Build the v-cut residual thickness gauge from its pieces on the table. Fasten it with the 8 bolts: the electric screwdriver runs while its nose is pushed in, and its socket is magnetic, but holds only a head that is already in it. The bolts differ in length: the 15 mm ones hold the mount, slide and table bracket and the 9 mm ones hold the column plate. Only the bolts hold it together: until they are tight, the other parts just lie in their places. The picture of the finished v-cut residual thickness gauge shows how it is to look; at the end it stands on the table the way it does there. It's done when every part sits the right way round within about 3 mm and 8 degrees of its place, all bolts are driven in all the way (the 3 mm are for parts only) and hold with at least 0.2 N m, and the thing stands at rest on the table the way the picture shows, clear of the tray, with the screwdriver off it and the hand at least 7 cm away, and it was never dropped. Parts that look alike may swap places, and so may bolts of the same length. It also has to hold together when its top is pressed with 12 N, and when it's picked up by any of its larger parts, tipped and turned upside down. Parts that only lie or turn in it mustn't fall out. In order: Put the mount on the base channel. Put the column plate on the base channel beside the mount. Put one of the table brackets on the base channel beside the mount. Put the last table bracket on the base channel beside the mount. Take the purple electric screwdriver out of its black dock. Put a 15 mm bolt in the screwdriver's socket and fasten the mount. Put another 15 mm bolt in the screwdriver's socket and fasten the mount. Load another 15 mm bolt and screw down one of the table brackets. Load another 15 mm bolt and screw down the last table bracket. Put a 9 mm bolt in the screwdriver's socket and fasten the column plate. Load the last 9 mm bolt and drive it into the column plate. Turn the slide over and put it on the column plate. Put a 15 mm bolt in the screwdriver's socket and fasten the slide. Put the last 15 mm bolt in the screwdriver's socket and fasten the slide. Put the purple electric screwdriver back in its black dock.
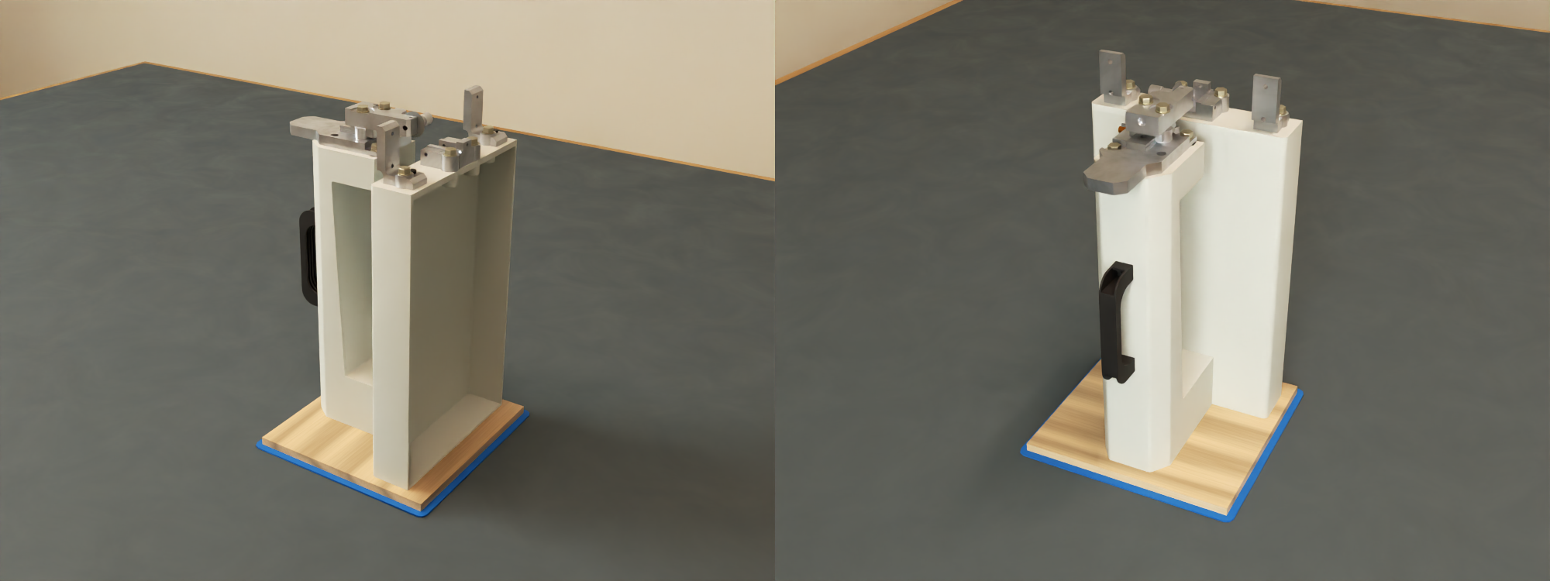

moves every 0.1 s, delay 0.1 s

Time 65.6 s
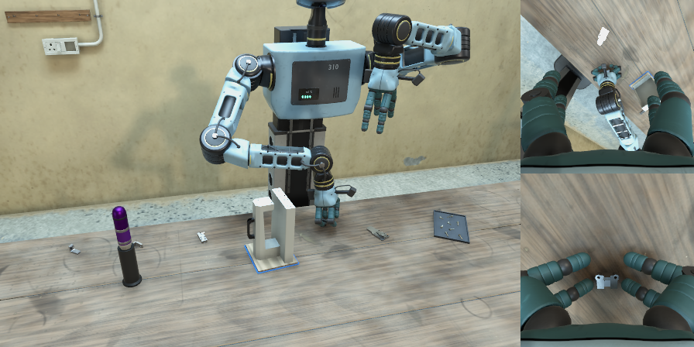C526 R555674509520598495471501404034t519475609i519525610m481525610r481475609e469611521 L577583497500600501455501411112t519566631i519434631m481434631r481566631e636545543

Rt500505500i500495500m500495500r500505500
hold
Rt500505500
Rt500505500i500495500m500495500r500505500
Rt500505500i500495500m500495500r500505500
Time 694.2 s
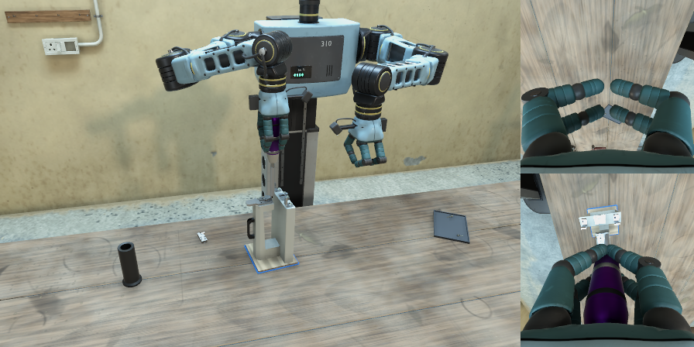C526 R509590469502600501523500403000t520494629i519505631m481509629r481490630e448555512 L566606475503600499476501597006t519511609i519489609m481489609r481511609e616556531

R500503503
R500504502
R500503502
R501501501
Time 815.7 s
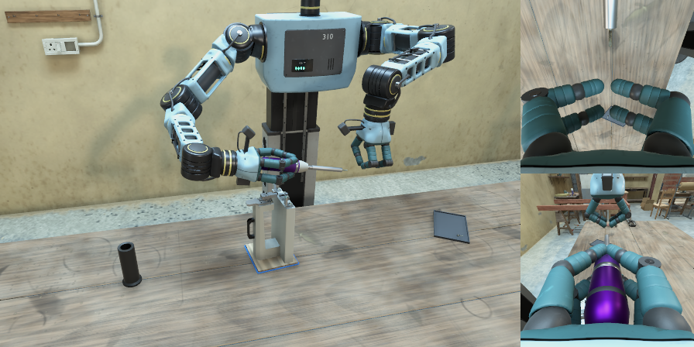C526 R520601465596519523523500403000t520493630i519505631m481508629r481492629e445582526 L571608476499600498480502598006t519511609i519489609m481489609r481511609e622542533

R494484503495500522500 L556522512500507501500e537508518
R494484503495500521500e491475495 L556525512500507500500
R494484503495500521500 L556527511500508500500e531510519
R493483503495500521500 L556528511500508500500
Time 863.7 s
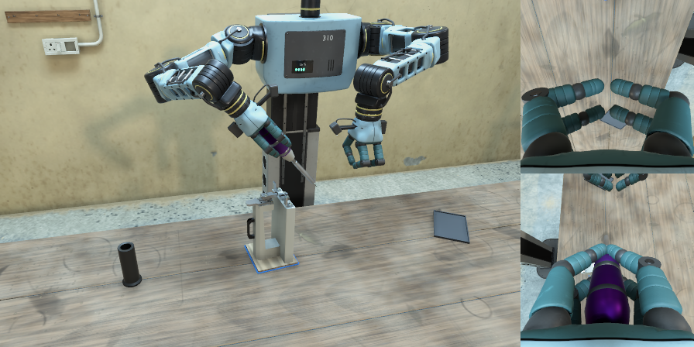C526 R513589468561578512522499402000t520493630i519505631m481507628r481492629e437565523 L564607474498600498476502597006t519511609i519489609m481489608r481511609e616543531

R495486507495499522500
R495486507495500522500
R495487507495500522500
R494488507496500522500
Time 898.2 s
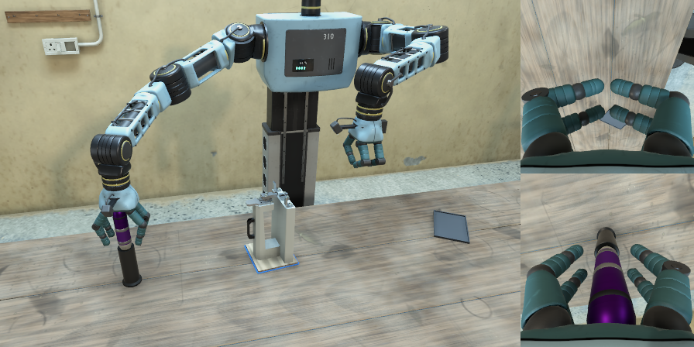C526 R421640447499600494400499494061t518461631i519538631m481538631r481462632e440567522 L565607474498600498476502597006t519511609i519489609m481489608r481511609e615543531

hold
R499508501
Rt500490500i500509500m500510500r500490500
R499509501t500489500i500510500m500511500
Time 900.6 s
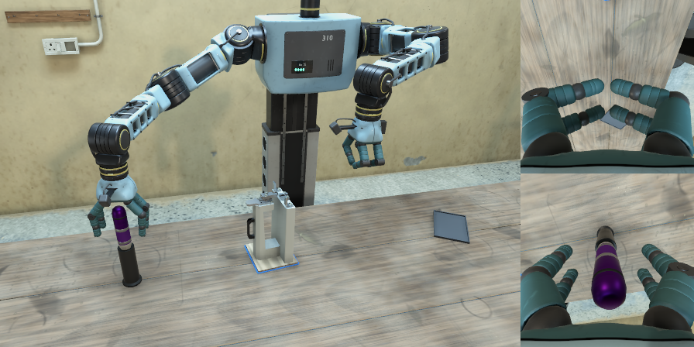C526 R420629447498600494400498494086t518449631i519551631m481551631r481450632e437570525 L564607474498600498476502597006t519511609i519489609m481489608r481511609e616543531

R500452501
R501455501
R501464502
R501475502
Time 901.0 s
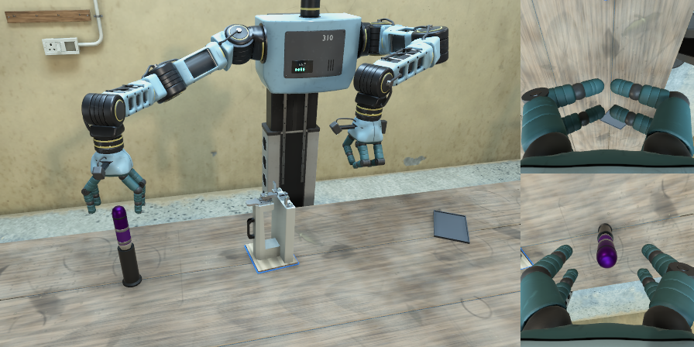C526 R420614446499600494400498494086t518449631i519551631m481551631r481450632e436566525 L564607474498600498476502597006t519511609i519489609m481489608r481511609e616543531

R501486503
hold
hold
hold
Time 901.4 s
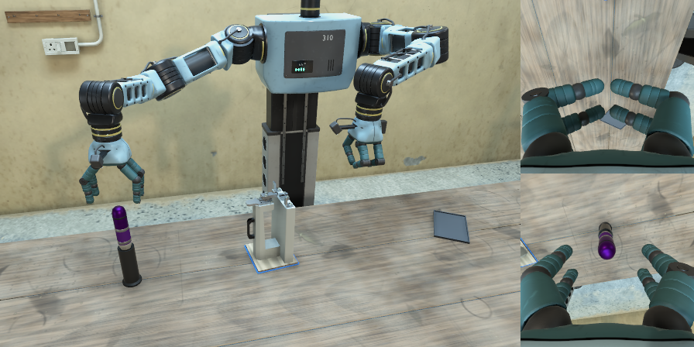C526 R420610447499600494400498494086t518449631i519551631m481551631r481450632e436565525 L564607474498600498476502597006t519511609i519489609m481489608r481511609e616543531

hold
hold
hold
hold
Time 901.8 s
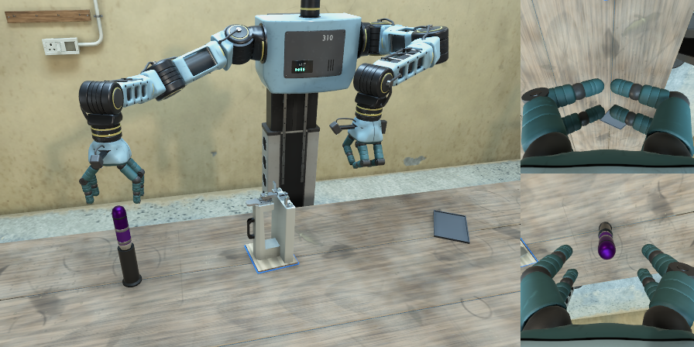C526 R420611447499600494400498494086t518449631i519551631m481551631r481450632e436565525 L564607474498600498476502597006t519511609i519489609m481489608r481511609e616543531

hold
hold
hold
hold
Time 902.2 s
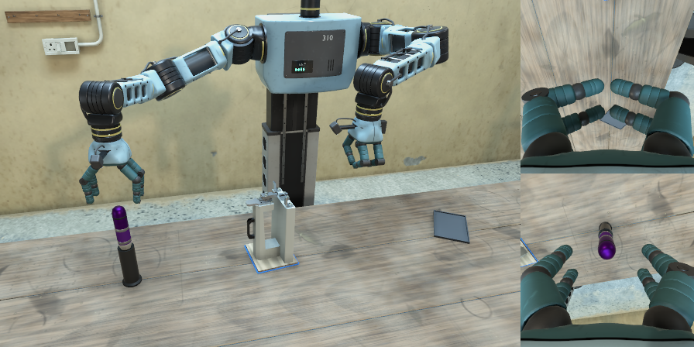C526 R420611447499600494400498494086t518449631i519551631m481551631r481450632e436565525 L564607474498600498476502597006t519511609i519489609m481489608r481511609e616543531

done
